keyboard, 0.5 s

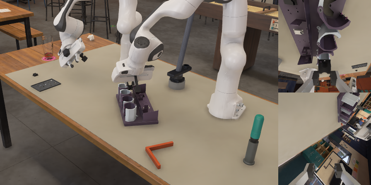R -343 730 1744, 32 47 -82, 66 -74 -17, 40. L -18 720 1481, -17 91 39, -95 -4 -32, 22. Camera 888, 2 46 89, 100 -4 0

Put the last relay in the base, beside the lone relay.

R> a97 f26 w57 i18 q15 j24 L> d37 f19 s12 k20 e36 j2 x8
